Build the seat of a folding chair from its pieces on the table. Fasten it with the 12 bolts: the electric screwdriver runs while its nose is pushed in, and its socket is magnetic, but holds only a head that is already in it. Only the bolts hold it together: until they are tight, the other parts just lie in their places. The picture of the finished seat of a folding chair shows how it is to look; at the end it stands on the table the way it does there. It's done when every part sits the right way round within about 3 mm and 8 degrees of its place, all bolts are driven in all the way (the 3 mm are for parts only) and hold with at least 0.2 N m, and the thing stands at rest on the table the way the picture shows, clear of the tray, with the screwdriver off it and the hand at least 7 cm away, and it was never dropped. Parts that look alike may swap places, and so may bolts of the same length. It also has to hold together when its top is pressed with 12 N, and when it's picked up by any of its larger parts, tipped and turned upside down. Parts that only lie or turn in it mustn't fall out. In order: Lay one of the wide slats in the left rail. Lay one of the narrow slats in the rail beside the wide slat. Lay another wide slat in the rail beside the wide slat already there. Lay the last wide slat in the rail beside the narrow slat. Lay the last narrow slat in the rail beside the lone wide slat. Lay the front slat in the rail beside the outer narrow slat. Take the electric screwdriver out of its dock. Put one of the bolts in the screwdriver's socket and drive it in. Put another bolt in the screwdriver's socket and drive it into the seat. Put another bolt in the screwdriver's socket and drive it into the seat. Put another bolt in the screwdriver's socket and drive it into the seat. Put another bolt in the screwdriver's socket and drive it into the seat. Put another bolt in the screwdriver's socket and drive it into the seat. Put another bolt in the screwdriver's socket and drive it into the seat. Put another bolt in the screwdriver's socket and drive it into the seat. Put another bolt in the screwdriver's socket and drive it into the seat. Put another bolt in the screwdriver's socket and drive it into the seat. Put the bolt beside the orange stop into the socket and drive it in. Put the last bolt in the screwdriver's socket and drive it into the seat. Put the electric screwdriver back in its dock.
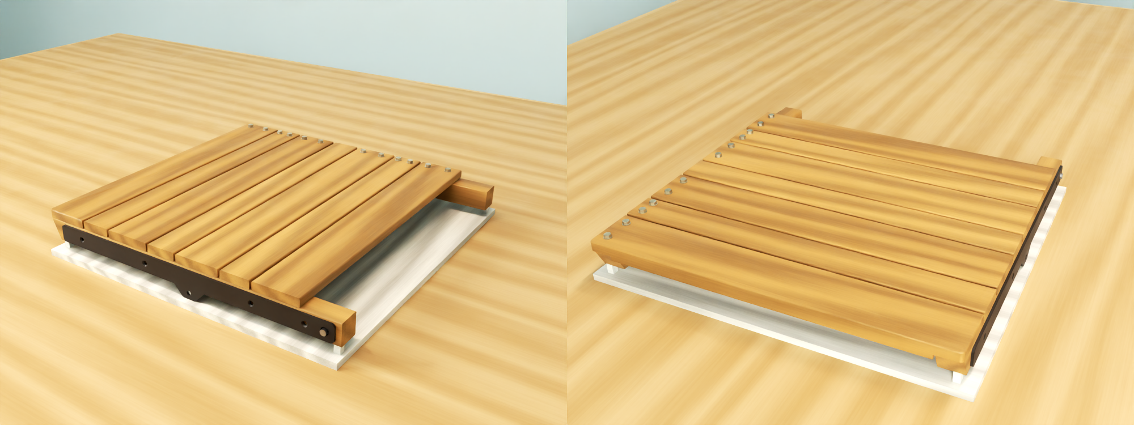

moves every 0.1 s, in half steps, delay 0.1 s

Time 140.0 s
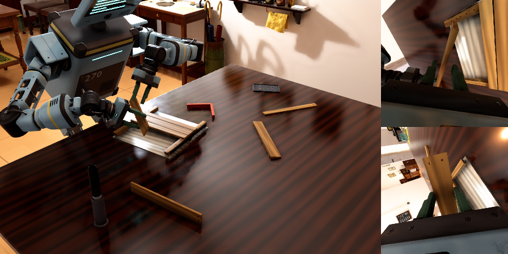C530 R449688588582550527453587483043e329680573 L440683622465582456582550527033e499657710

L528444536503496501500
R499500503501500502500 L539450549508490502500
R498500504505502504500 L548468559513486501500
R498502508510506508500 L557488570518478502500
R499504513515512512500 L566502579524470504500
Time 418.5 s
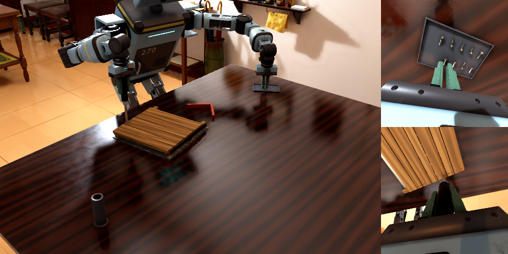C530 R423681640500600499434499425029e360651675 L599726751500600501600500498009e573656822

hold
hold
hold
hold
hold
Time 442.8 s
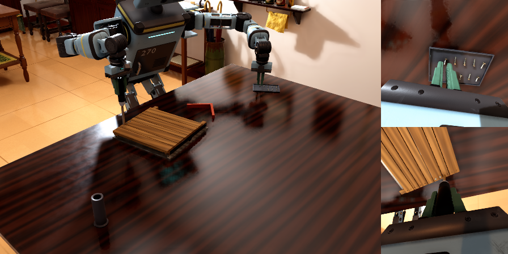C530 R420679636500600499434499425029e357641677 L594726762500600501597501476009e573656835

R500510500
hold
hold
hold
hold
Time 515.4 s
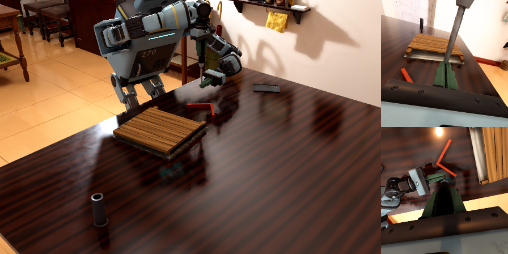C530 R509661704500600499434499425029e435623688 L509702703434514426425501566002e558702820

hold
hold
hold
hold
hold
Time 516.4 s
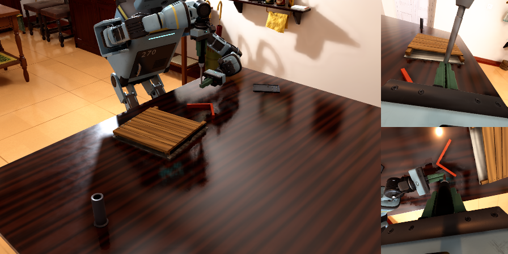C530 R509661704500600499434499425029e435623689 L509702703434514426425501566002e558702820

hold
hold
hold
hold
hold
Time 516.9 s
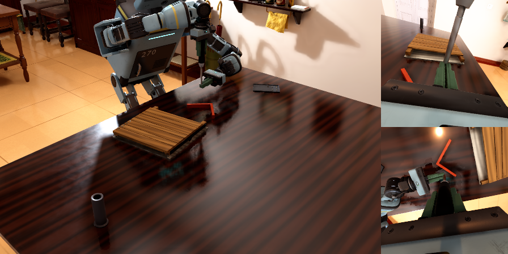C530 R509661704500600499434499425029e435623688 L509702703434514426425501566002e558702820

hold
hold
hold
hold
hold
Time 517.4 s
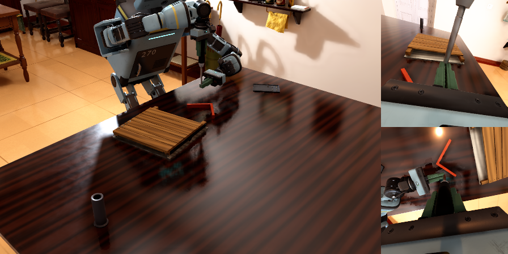C530 R509661704500600499434499425029e435623688 L509702703434514426425501566002e558702820

hold
hold
L498496501498500501514
L498496501498500501507
hold
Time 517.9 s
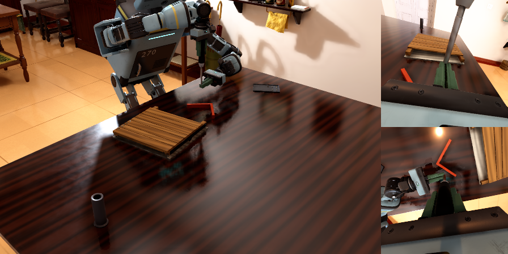C530 R509661704500600499434499425029e435623688 L509702703434514426425501566009e558702820

L505498504
R502502499 L509498511500500500500
R499500498 L522500519504500499500
R498498497 L536502526508500497500
R490494492 L556506535517498494500
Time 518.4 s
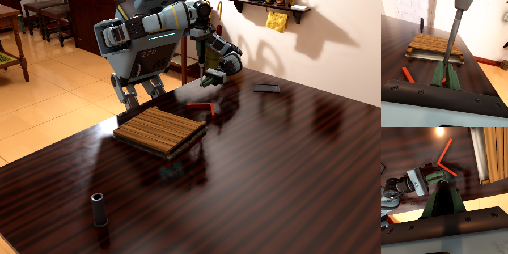C530 R509661704501600500434501425029e435623688 L511702706435515426425500566008e559701822

R482492488 L572508541527498490500
R470494476 L581510540533496488500
R457498463 L584512538536496486500
R445498452 L590514539540494484500
R437496443 L597516542541492483500
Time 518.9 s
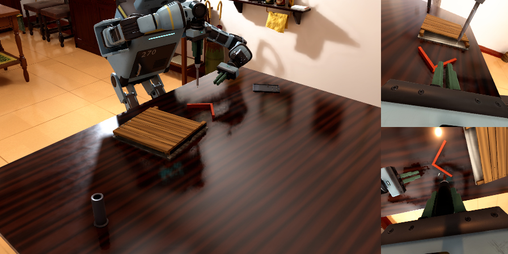C530 R502660699501600499434500425029e429623684 L530704716439539431423491563008e567688831

R428496437 L596516545540492481500
R423498436 L593516547538492482500
R424500438 L595518548538490482500e514456503
R427500440e426508481 L603522548539488479500
R429500442 L607522547540486477500
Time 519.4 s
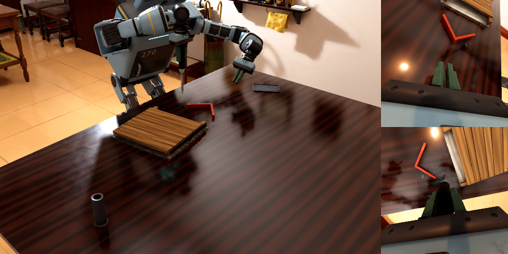C530 R483660682501600499434500425029e409627675 L556708729453571447416483551008e571675834

R427502440 L605518548540486477500
R422506439 L599518545536486479500
R416504437 L597516542534486478500
R414502434 L594516542532488477500
R418504432e432512501 L591514541532488477500
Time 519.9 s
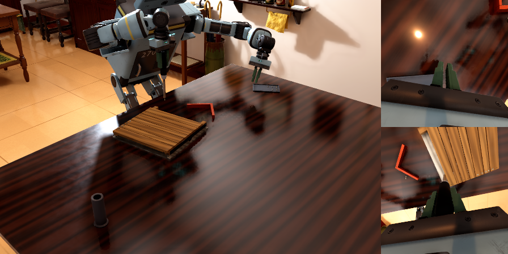C530 R462661666501600499434500425029e389631672 L584713742475592471407485533008e573668830

R426504434 L584516538531486478500
R429504439 L578520535526488478500
R429506442 L567528530521490481500
R429504442 L553532523516492485500
R425504439 L533534514511496491500
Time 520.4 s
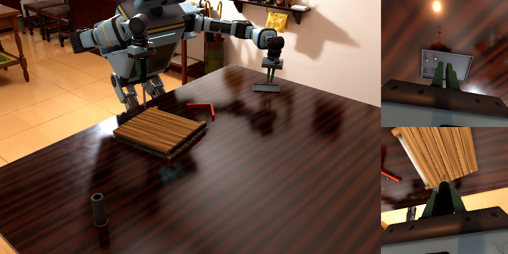C530 R441663648501600499434500425029e374635673 L606718752495600495402497520008e573665823

R419508438 L516532506506498494500
R419512438 L506524501
R424512442e468506509 L500516500
R436514449 L500510500
R451518458 L500504500
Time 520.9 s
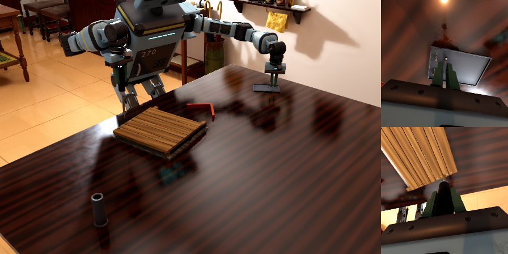C530 R420666632500600500433500425029e363638675 L611725754501600500401501517008e572666820

R468524473
R483524485
R493520493
R498514497
R502506499
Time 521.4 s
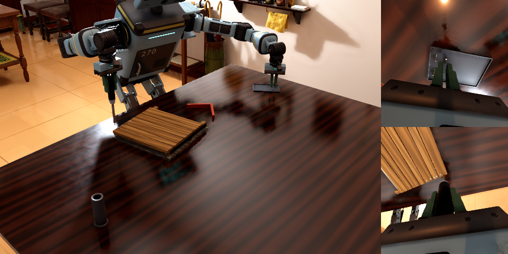C530 R412672624500600499434500425029e360641676 L611725754501600500402501517008e572666820

hold
R501498502
hold
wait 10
R500500500
R502510499
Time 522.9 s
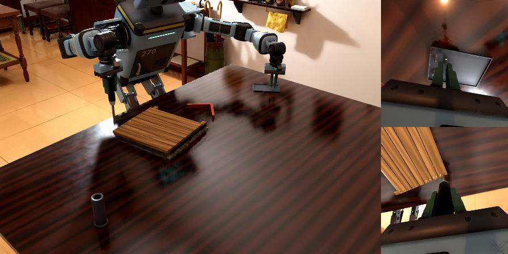C530 R412673624500600499434500425029e360641676 L611725754501600500402501517008e572666820

R501518497
R501516497
R501510497
R501506497
R500506500
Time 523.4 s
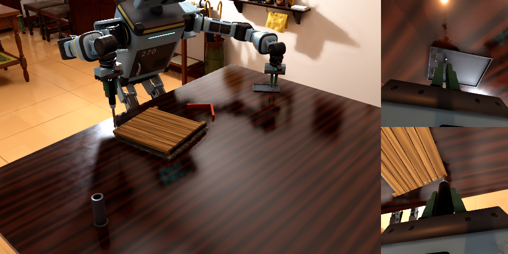C530 R412677624500600499434500425029e360643676 L611725754501600500402501517008e572666820

hold
R500500500
R500500500
R500502500
R500502500
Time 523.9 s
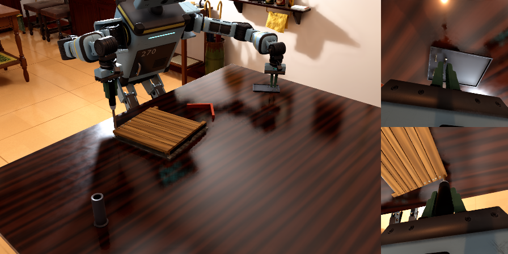C530 R412678624500600499434500425029e360643676 L611725754501600500402501517008e572666820

R500502500
hold
R500502500
R500502500
R500502500
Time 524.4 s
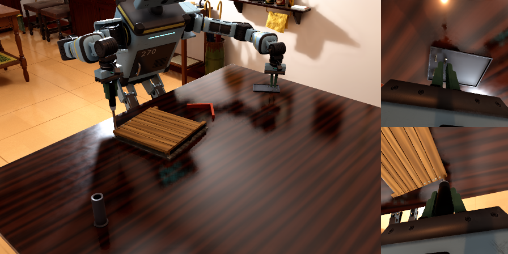C530 R412679624500600499434500425029e359643676 L611725754501600500402501517008e572666820

hold
R500502500
R500504500
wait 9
Re514566489
R500506500
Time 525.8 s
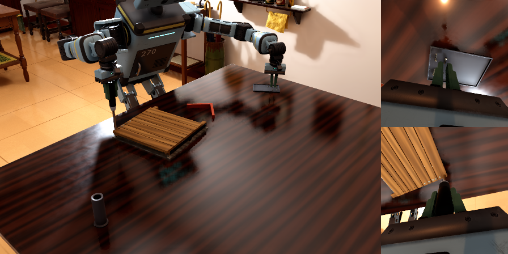C530 R413680624500600499434499425029e360647675 L611725754501600499402501517008e572667820

R497504499
R497508499
hold
hold
R502508499
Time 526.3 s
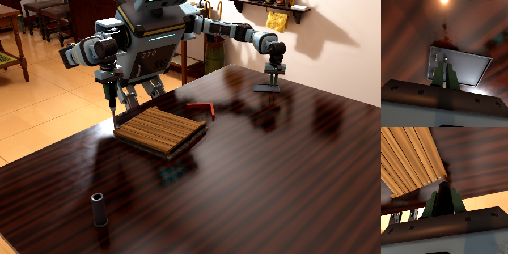C530 R412680624500600499434499425029e361652674 L611725754501600500402501517008e572668821

hold
hold
hold
R500508500e500512500
R499510498
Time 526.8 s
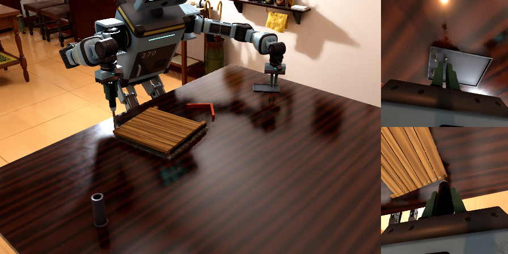C530 R412680624500600499433499425029e361652674 L611725754501600500402501517008e572668821

R499512498
hold
hold
R500510500
hold
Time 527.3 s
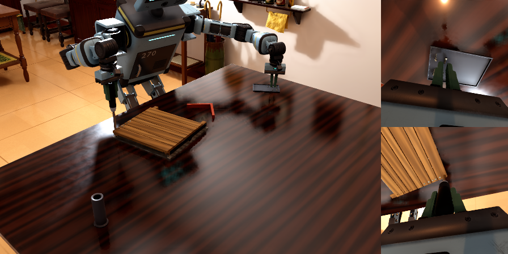C530 R412680624500600499434499425029e361653674 L611725754501600500402501517008e572668821

R500512500
hold
hold
hold
hold
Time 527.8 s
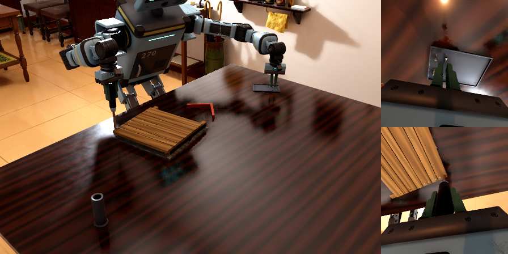C530 R412681624500600499434499425029e361653674 L611725754501600500402501517008e572668821

R499512498
hold
hold
hold
hold
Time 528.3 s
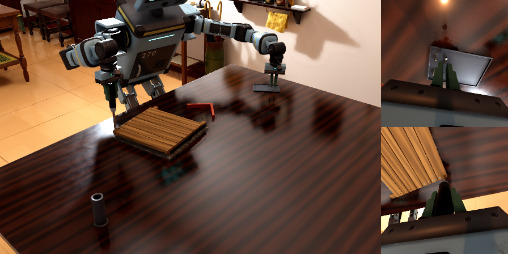C530 R412681624500600499434499425029e361653674 L611725754501600500402501517008e572668821

L499504498
L499508498
R500512500 L499512498
L500512500
L500512500
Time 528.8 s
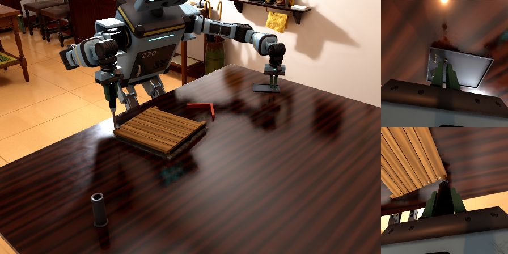C530 R412681624500600499434499425029e361654674 L611727754501600500402501517008e572669821

R501512497 L502510499
L501508497
L499506498
L499506498
hold
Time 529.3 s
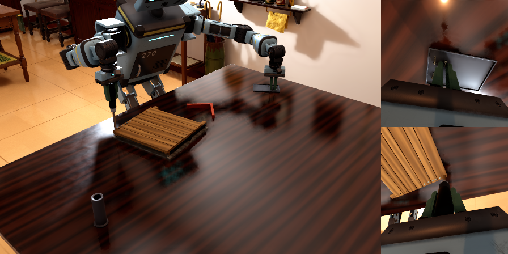C530 R412681624500600499434499425029e361654674 L611729754501600500402501517008e572670820

L502504499
L502504499
L500506500
R500512500
hold
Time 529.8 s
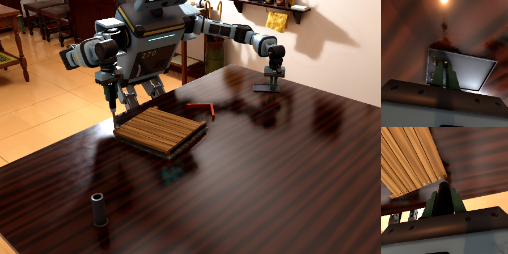C530 R412681624500600499434499425029e361654674 L611730754501600499402501517008e572670820

hold
hold
L500506500500500500497e496514498
hold
hold
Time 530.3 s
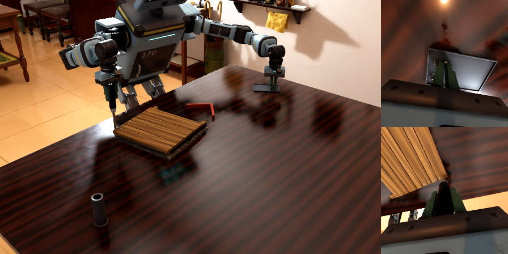C530 R412681624500600499433499425029e361653674 L611730754500600499402501517002e572671820

L502506499500500500497
R502512499
hold
L499506498502500499504
hold
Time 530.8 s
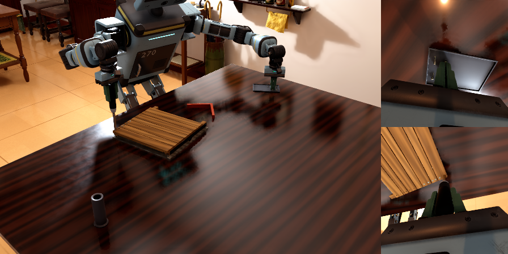C530 R412682624500600499433499425029e361653674 L611730754501600499401501517002e572671820

hold
R499512498
hold
hold
R502512499
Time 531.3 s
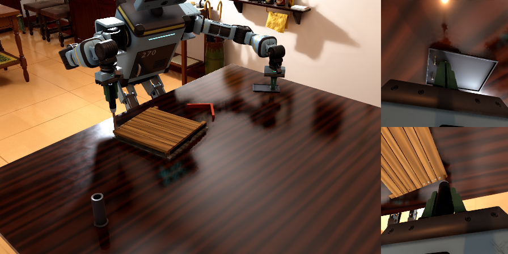C530 R412682624500600499434499425029e361653674 L611730754501600500401501517002e572671820

hold
hold
hold
hold
hold
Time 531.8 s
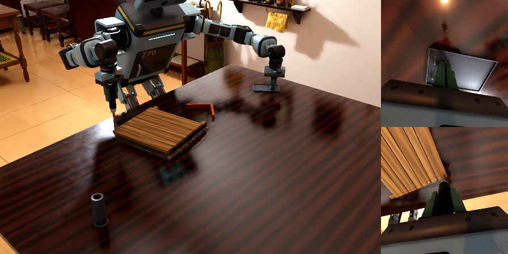C530 R412682624500600499434499425029e361653674 L611730754501600500401501517002e572671820

hold
R501510497 L499500498
R499504498 L499494498
R500494500 L496482498498500501500
R501482504 L492472498497500502500
R507472510e503484501 L476468496494504506500
R515456516 L456466495490506511500e504494528
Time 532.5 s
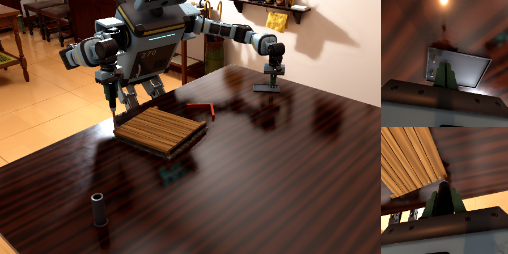C530 R413678624500600499433499425029e361652674 L608724754499600497402499518002e572669822

R533454529e511466498 L435472495484508515500
R546460542e510454501 L416482492479512519500e503512553
R558456546e514450500 L412474486473512520500
R559470550e522464497 L410488490475512521500e497516547
R564462551e524456501 L411480481473512520500
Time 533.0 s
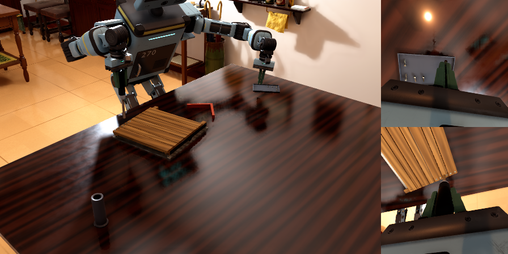C530 R424668634500600499433499425029e364644674 L590718751485597480404490528002e572670832

R562468555e529460500 L406494480471514521500
R565462553 L407484475468514521500
R566466550e539468498 L405484471466512522500
R567476552 L406488466466512522500
R570478557 L408488462465512520500
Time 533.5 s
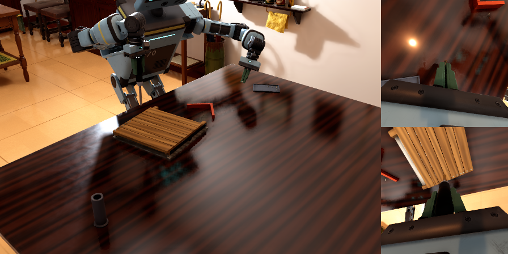C530 R441660648500600499433499425029e373634673 L564715745464583458411483543002e571674842

R571480558 L406486458463512520500
R570478557 L405484457458512520500e492526505
R573480560 L410482449458512520500
R576484562e562474507 L415482443458510520500
R576490562 L423484440458508520500
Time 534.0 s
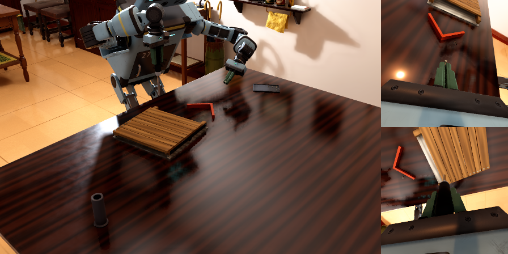C530 R461655664500600499433499425029e388628673 L540711732445556438420486558002e569681843

R574492562 L430486440460506516500
R575494564 L432486437462506515500
R577498564 L432490432462504515500
R576504562 L437492436468502514500
R573510560 L447494444476502511500
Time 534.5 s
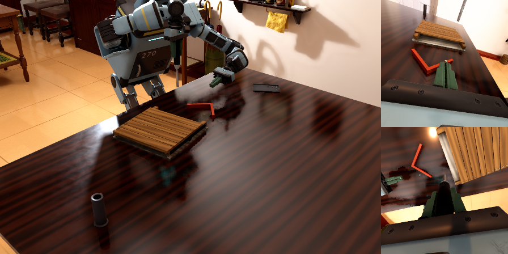C530 R484654683500600499433499425029e411623678 L519707713435520427425498566002e560702830

R573512560e568490527 L459496455486500504500
R576514562 L470500469494500502500
R570514560 L481500481
R561516553 L486500490
R546514542
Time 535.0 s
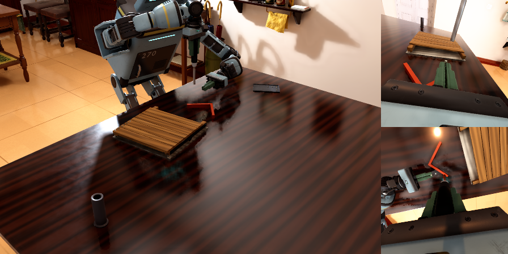C530 R501658698500600499434499425029e426622684 L512707705434513426425501567002e556707822

R535512532
R521510522
R509508511 L500500500
R502504503
R500500500
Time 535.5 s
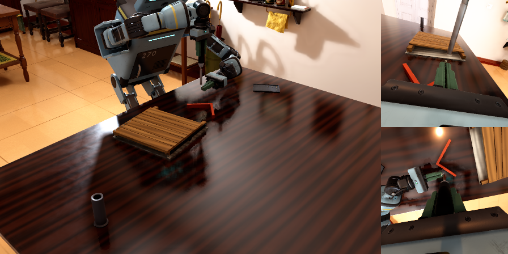C530 R508661704501600499433500425029e435623689 L511707705434513426425501567002e556707822

hold
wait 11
L497500499
L496500498
L496498498
L496496498
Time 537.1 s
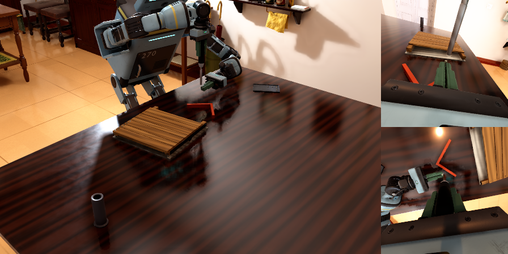C530 R508661704501600499434500425029e435623689 L511706704434513426425501567002e556707821

L493496497
L495496496
L495496496
L497496495
L495494496e504488495
